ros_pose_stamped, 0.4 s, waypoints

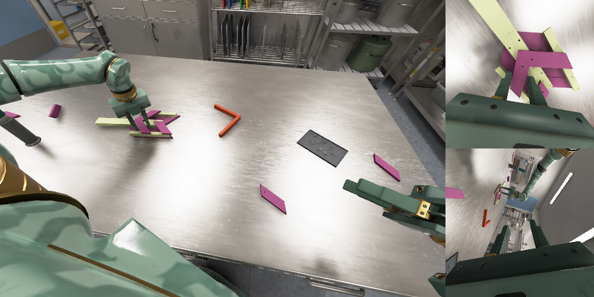R 419 -99 207, 0 100 0, -50 0 87, 42. L 427 537 39, -1 -1 -100, 93 -38 -1, 34. Base. Head 31 52. Camera 184 39 485, 53 32 -79, 51 -86 0
right_pose: {position: {x: 0.4194, y: -0.0985, z: 0.2071}, orientation: {x: -0.183, y: 0.683, z: 0.683, w: 0.184}}
right_gripper: {position: 0.0421}
left_pose: {position: {x: 0.4267, y: 0.5367, z: 0.0390}, orientation: {x: 0.830, y: 0.558, z: -0.005, w: 0.000}}
left_gripper: {position: 0.0337}
base: {forward: 0.0000, left: 0.0000, turn_left: 0.000}
head: {pan: 0.538, tilt: 0.906}

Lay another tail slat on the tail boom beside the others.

right_pose: {position: {x: 0.4194, y: -0.0986, z: 0.2071}, orientation: {x: -0.183, y: 0.682, z: 0.684, w: 0.183}}
left_pose: {position: {x: 0.4263, y: 0.5332, z: 0.0578}, orientation: {x: 0.830, y: 0.558, z: -0.005, w: 0.000}}
head: {pan: 0.535, tilt: 0.907}
